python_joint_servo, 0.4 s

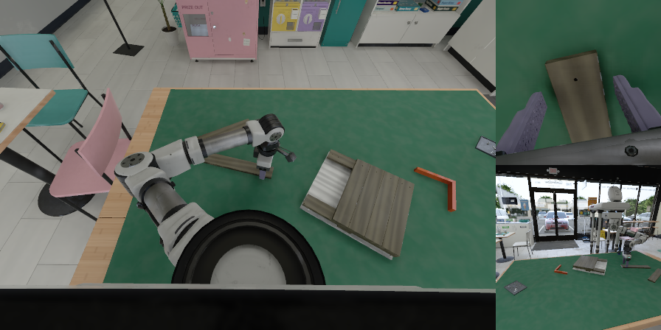R joints -55 73 100 122 110 91 37, 630 -62 30, 0 1 -100, -97 26 0, 70. Torso joints 652. Base. Camera 239 0 669, 53 0 -85, 1 -100 0
arm.servo_j([-0.952, 1.281, 1.749, 2.124, 1.914, 1.581, 0.638])
arm.gripper.move(0.070)
torso.move(0.652)
base.move(0.000, 0.000, 0.000)

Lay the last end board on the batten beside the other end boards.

arm.servo_j([-0.949, 1.280, 1.748, 2.125, 1.914, 1.580, 0.634])
